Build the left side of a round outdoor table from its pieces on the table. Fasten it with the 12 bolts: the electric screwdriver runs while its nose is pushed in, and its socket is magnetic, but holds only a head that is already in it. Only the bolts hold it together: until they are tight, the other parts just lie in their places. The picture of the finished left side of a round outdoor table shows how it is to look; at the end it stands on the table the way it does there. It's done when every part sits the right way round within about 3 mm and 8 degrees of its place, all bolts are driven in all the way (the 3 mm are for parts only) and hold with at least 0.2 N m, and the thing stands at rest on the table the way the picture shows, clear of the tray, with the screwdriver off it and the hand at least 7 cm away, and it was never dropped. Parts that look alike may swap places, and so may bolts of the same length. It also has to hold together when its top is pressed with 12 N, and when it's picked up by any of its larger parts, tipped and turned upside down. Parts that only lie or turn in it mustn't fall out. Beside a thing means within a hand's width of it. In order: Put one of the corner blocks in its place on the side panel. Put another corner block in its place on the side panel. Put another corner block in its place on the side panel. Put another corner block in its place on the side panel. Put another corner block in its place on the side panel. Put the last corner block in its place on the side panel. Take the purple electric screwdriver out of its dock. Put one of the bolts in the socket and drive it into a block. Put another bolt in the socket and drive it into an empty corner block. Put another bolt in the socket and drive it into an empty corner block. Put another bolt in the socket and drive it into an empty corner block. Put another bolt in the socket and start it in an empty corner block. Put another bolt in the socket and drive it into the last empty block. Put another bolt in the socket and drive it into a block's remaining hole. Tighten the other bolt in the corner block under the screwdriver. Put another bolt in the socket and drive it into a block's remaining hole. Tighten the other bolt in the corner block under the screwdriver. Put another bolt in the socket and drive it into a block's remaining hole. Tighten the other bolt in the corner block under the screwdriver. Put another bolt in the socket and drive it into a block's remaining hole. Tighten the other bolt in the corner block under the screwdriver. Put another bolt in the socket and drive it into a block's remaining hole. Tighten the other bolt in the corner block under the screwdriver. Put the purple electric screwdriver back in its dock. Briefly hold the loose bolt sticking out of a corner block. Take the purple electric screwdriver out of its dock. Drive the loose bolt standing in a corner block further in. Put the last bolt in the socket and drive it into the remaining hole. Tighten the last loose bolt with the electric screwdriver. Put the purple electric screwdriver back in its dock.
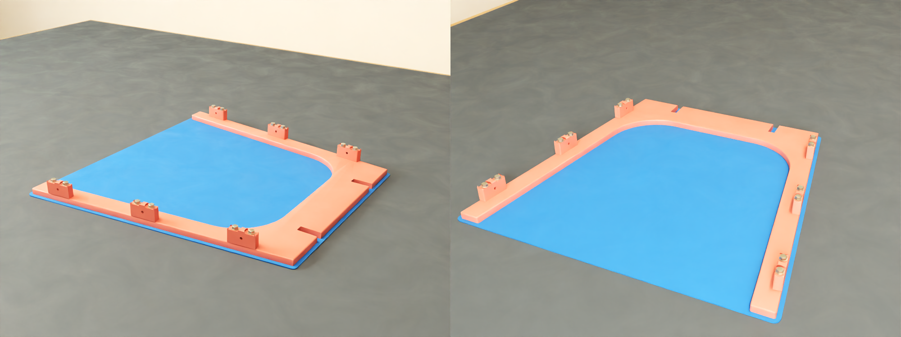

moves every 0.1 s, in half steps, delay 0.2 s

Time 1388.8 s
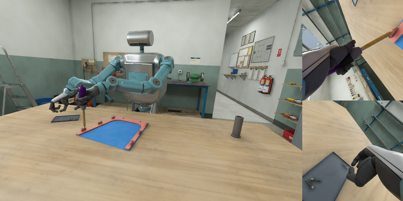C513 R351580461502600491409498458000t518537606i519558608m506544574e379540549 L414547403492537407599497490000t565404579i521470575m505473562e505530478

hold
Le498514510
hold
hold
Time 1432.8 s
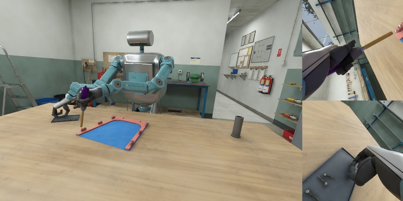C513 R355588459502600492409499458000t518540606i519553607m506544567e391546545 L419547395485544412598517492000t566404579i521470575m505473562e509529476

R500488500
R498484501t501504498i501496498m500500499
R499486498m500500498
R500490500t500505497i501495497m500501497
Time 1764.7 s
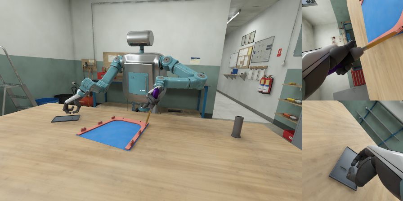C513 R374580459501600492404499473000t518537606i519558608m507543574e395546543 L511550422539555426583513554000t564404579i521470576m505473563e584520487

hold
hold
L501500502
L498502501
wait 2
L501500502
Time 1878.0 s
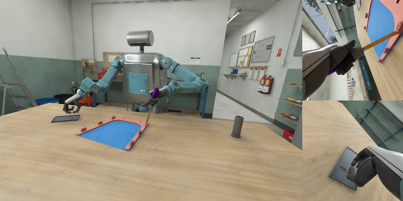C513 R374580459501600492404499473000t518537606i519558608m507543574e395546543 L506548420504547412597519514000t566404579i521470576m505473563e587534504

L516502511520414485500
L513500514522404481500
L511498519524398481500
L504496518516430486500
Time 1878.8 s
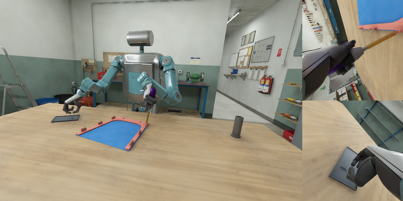C513 R374580459501600492404499473000t518537606i519558608m507543574e395546543 L513549426577554466545493589000t566404579i521470576m505473563e543553493

hold
hold
hold
hold
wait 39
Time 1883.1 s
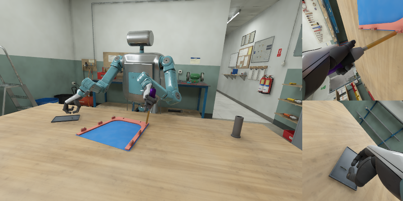C513 R374580459501600492404499473000t518537606i519558608m507543574e395546543 L513549426577553466545493589000t566404579i521470576m505473563e542553493

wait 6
L501500502
L497498508495500498500
L488494512490500491500e491508509
L479490516486500484500e479514516
L474488520483500481500e470518522
L473488527480500478500e473518527
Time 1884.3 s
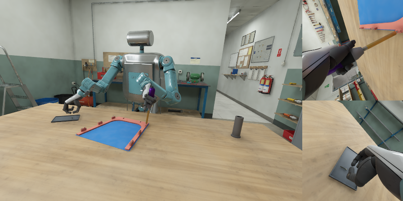C513 R374580459501600492404499473000t518537606i519558608m507543574e395546543 L511547428580546462545496589000t566404579i521470576m505473563e540554495

L473490527480500478500e474518531
L474492525482500479500e474518531
L478494520486500482500e476518530
L486496513491500489500
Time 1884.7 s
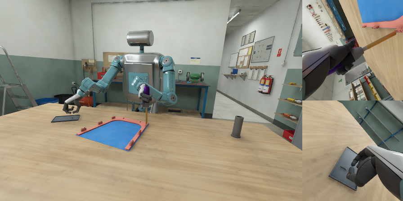C513 R374580459501600492404499473000t518537606i519558608m507543574e395546543 L506544433586528457545502590000t566404579i521470576m505473563e535558501

L493496505
L498494501
L499492498
L503492497502500504500
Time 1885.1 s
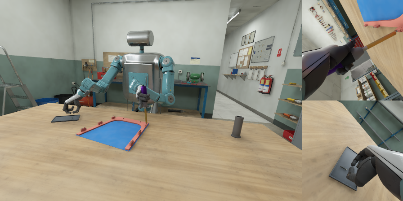C513 R374580459501600492404499473000t518537606i519558608m507543574e395546543 L504543434587521456545503589000t566404579i521470576m505473563e533559503

L506492493505500507500
L511492491509500509500
L515492485513500514500
L516494486511500515500
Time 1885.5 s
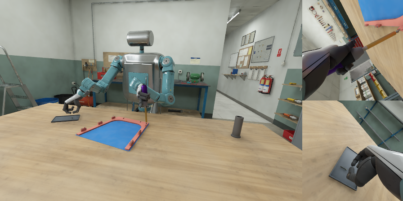C513 R374580459501600492404499473000t518537606i519558608m507543574e395546543 L505542433586526457545502590000t566404579i521470576m505473563e533559502

L512496488510500513500
L509500491509500509500
hold
hold
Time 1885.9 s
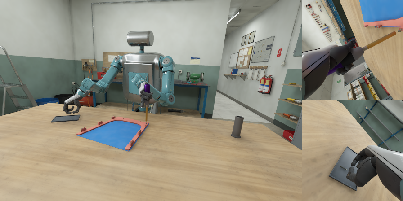C513 R374580459501600492404499473000t518537606i519558608m507543574e395546543 L508542430584536459544499590000t566404579i521470576m505473563e532558501

L498498501
hold
hold
hold
hold
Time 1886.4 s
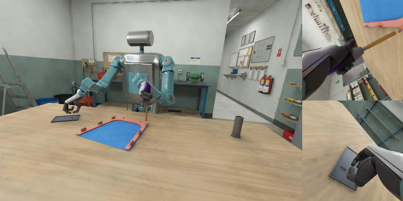C513 R374580459501600492404499473000t518537606i519558608m507543574e395546543 L508542430583537459544499590000t566404579i521470576m505473563e532558501

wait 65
L500498500
L500490500
L502480499
L506462499
L513444501500496500500
L527430501500494500500
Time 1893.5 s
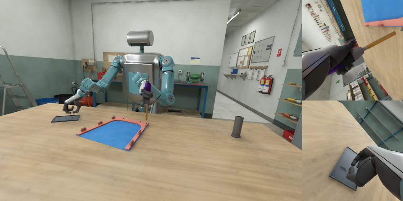C513 R374580459501600492404499473000t518537606i519558608m507543574e395546543 L509538430583537459544499590000t566404579i521470576m505473563e531557499

L543424498501492502500
L559426496501488502500e489482474
L568436496500486500500e490486483
L580456497500484500500e506492489
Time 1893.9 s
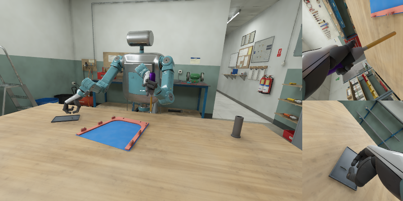C513 R374580459501600492404499473000t518537606i519558608m507543574e395546543 L518523430586537464539499592000t566404579i521470576m505473563e529553493

L591472497500482500500e513500499
L598484494500482500500e513506505
L598492494500480500500e510508509
L600496493500480500500e515508509
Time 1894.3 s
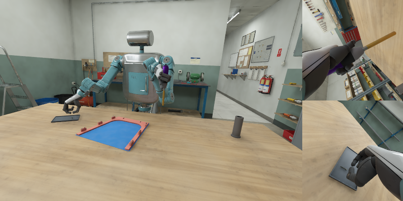C513 R374580459501600492404499473000t518537606i519558608m507543574e395546543 L537516429590537475527499596000t566404579i521470576m505473563e531552492

L602498492500482500500e514506507
L602498492500482500500
L600500493500480500500e531498495
L602500492500480500500
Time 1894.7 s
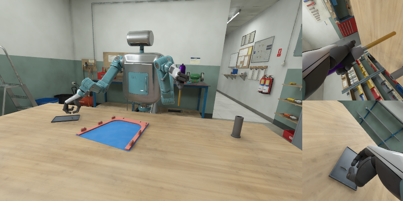C513 R374580459501600492404499473000t518537606i519558608m507543574e395546543 L559515428592537488513499599000t566405579i521470576m505473563e535553493

L600502493500482500500
L600500493500482500500
L599498491500482500500
L600498493500480500500
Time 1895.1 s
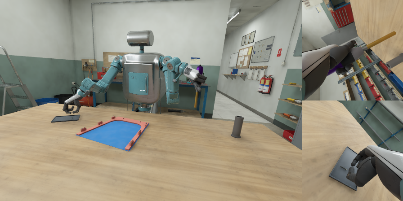C513 R374580459501600491404499473000t518537606i519558608m507543574e395546543 L581516427593536502499498600000t566405579i521470576m505473563e543552492

L601498497500480500500
L602500498498482501500
L603502496498482501500
L602502492500482500500
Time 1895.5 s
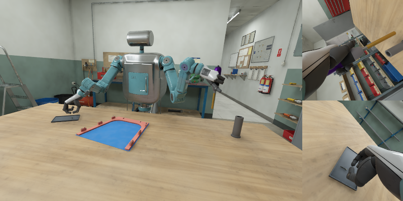C513 R374580459501600491404499473000t518537606i519558608m507543574e395546543 L603515427592536516484498599000t566405579i521470576m505473563e552548490

L601502490500482500500
L591504493500484500500
L581504495498488501500
L559504496498492501500
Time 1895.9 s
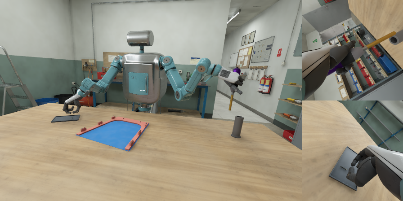C513 R374580459501600491404499473000t518537606i519558608m507543574e395546543 L624516426589536529470498595000t566405579i521470576m505473563e560542487

L539504498498494501500
L519502498
L507498497500500500500
hold
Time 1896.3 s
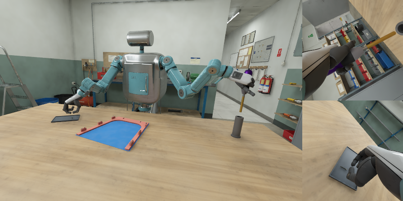C513 R374580459501600492404499473000t518537606i519558608m507543574e395546543 L634518426587536533465498594000t566405579i521470576m505473563e563539486

hold
L497498499
L498498501498500501500
hold
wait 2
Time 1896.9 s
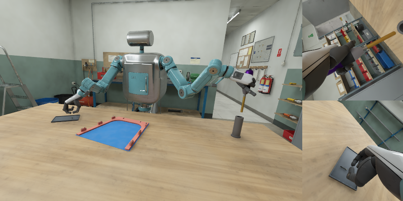C513 R374580459501600492404499473000t518537606i519558608m507543574e395546543 L634517425587536533465499594000t566405579i521470576m505473563e564539486

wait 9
L498500501
L498504501
L498510501
L497518499
L496526500
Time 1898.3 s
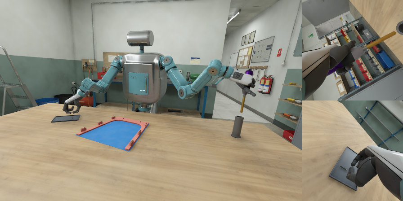C513 R374580459501600492404499473000t518537606i519558608m507543574e395546543 L633519425587536533465499594000t566405579i521470576m505473563e563540486

L497536499501500502500
L498544501
L499550503
L499552503
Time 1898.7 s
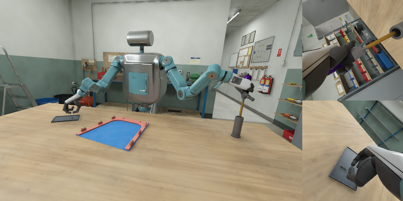C513 R374580459501600492404499473000t518537606i519558608m507543574e395546543 L633526425587536533465498594000t566405579i521470576m505473563e562543489

L498552501
L498550501
L500550500
L499548498
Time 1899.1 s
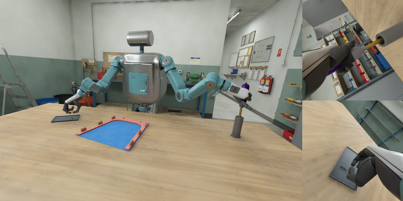C513 R374580459501600492404499473000t518537606i519558608m507543574e395546543 L633538425587536533465498594000t566405579i521470576m505473563e560548493

L497544499
L497534499
L500524500499502503500
L503512501
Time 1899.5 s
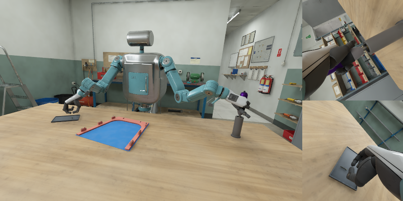C513 R374580459501600492404499473000t518537606i519558608m507543574e395546543 L633547425587536533465498594000t566405579i521470576m505473563e559550496

hold
hold
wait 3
L500500500
L500504500
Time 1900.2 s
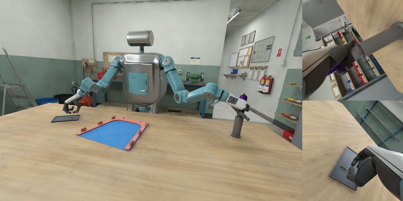C513 R374580459501600492404499473000t518537606i519558608m507543574e395546543 L633549425587537532466498594000t566405579i521470576m505473563e559550496

L500508500
L500508500
L500508500
L499508498
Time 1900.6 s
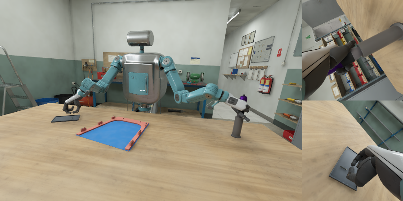C513 R374580459501600492404499473000t518537606i519558608m507543574e395546543 L633551425587536532466498594000t566405579i521470576m505473563e559551497

L500498500
hold
hold
hold
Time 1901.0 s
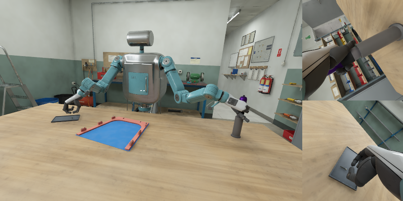C513 R374580459501600492404499473000t518537606i519558608m507543574e395546543 L633551425587537532466498594000t566405579i521470576m505473563e559551497

hold
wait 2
L499498498i500501491m500498491
L497498499500498500500i500498497m500496499
Li500483516m500487523
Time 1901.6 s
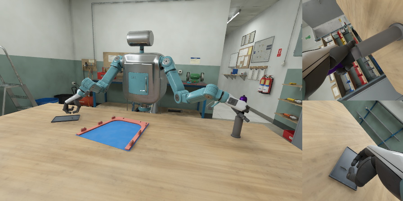C513 R374580459501600492404499473000t518537606i519558608m507543574e395546543 L633551425587537532466498594000t566405579i521470576m505473562e559551497

Li502459527m500464543
Li503457524m500450543
Li503463513m500453524
Lt499499500i500485504m500474509
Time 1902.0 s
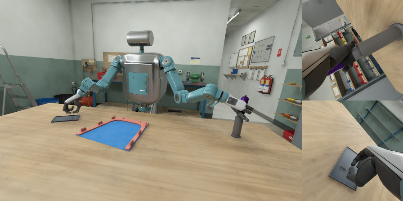C513 R374580459501600491404499473000t518537606i519558608m507543574e395546543 L633551425587536532466498594000t565405580i523438601m505444602e559551497

Lt499499500i500492501m500488502
Lt498499500
L498500501499500498500t499500500i500498500m500498500
L495498502500500496500
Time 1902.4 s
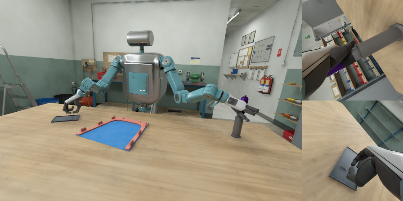C513 R374580459501600492404499473000t518537606i519558608m507543574e395546543 L633551425587536533466498594000t565404580i523420605m505416611e559551496

L491498504
L489500505500498496500
L489500505500498496500
L489498505502500495500
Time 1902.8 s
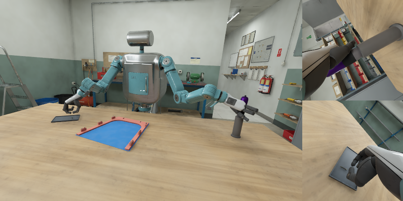C513 R374580459501600492404499473000t518537606i519558608m507543574e395546543 L631550426588534533465499594000t564404580i523419605m505416611e558552497

L489496505502500495500
L489498505500498496500
L489498505500498496500
L488496503500500496500
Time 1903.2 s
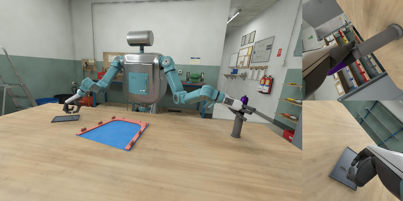C513 R374580459501600492404499473000t518537606i519558608m507543574e395546543 L629550427589530534465500594000t564404580i523419605m505416611e557553499

L492496501
L496498502
hold
hold
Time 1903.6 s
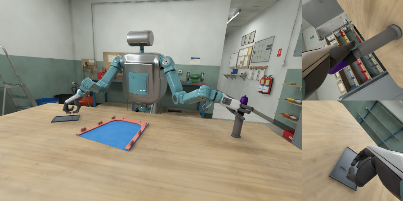C513 R374580459501600492404499473000t518537606i519558608m507543574e395546543 L627549427590529534465500594000t564404580i523419605m505416611e556554500

hold
L498500496499498498500i500501499
L497500493497498499500
L496498491
L490496487496500502500
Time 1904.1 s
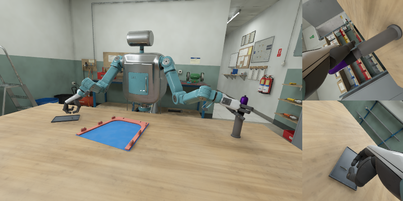C513 R374580459501600492404499473000t518537606i519558608m507543574e395546543 L627549427589528535464501593000t564404580i523420605m505416611e556553499

L485494485496500500500
L478494481496500500500
L473494479
L465496480498498501500
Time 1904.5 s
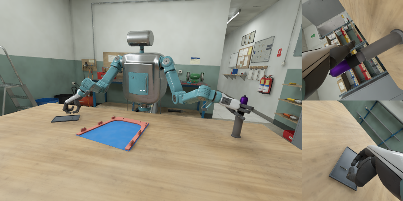C513 R374580459501600492404499473000t518537606i519558608m507543574e395546543 L624548424589530534464504593000t564404580i523420604m505416611e554552496

L457496482
L455498483
L460500483
L470500487
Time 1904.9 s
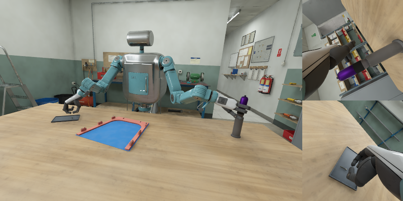C513 R374580459501600492404499473000t518537606i519558608m507543574e395546543 L615547420589530534463505593000t564404580i523420604m505416611e550551493

L479500492
L487500495
L495500498
hold
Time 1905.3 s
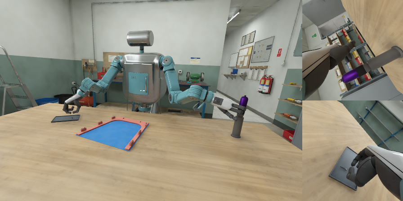C513 R374580459501600492404499473000t518537606i519558608m507543574e395546543 L610547417589530534463504593000t564404580i523420604m505416611e547551491

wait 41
L498500501
L492500501502504504500
L486502502502508505500
L475502507506514508500
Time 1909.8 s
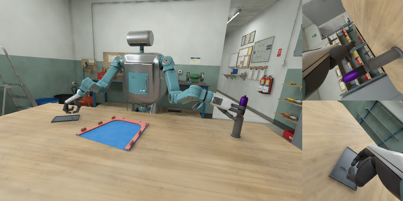C513 R374580459501600492404499473000t518537606i519558608m507543574e395546543 L609547417589531533464504593000t564404580i523420604m505416611e546551492

L463504510510520513500
L452504510512524517500
L446506511513526520500
L441508511514528522500
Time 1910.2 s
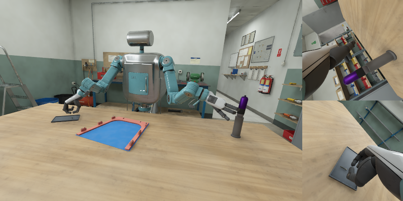C513 R374580459501600492404499473000t518537606i519558608m507543574e395546543 L602548419590537523477495597000t564404580i523420604m505416611e544555496

L441508511514528522500
L445506509513528520500
L448506510513528520500
L447506508514528522500
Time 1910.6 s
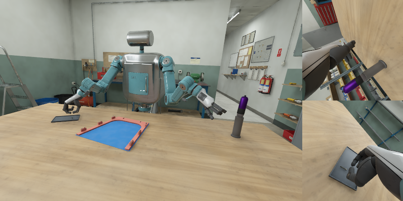C513 R374580459501600492404499473000t518537606i519558608m507543574e395546543 L589550421586550508500483599000t564404580i523420604m505416611e540557499

L445506509514528522500e501500502
L445506509512526521500e513500501
L448506510513526520500
L446506511514528522500
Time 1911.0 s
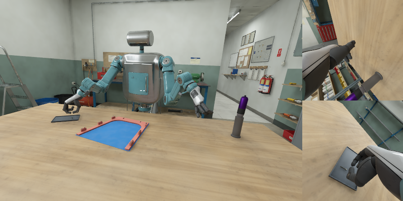C513 R374580459501600492404499473000t518537606i519558608m507543574e395546543 L577552422578562496524476594000t564404580i523420604m505416611e540558500

L446506511514528522500
L448508510514528522500
L449506509514528522500
L449506507514528522500e500492489
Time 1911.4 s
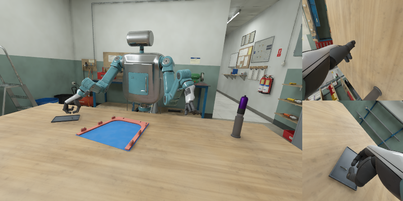C513 R374580459501600491404499473000t518537606i519558608m507543574e395546542 L565554424566574488547472583000t564404580i523420604m505416611e538557499

L449506507514528522500e516492491
L449506507514528522500
L447506508514528522500
L446504506513528520500
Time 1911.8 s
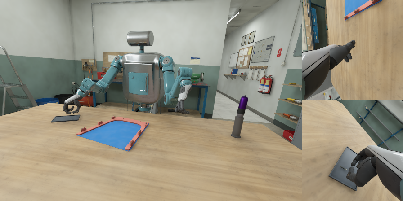C513 R374580459501600492404499473000t518537606i519558608m507543574e395546543 L553556426550585484568473568000t564404580i523420604m505416611e539556497

L446506506513528520500e510492489
L447506508514528522500e541492495
L448506510514530522500e547492497
L448508510514530522500e532492494
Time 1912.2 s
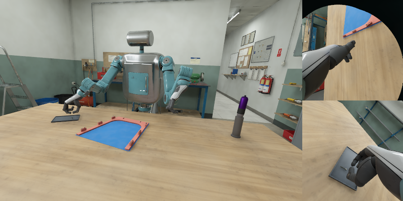C513 R374580459501600492404499473000t518537606i519558608m507543574e395546543 L541557427533593484585479549000t564404580i523420604m505416611e541554495

L449510507514528522500e516492493
L448510506514528522500e509492490
L448508506514528522500e510490489
L448508506514528522500e515488489
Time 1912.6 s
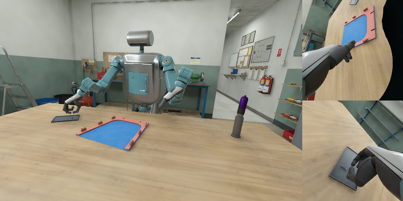C513 R374580459501600491404499473000t518537606i519558608m507543574e395546543 L528559429515598489596489527000t564404580i523420604m505416611e546552493

L447508504512528523500e518486487
L446510506512528523500e518486486
L448508506513528520500e515482485
L448508506513530520500e511478480
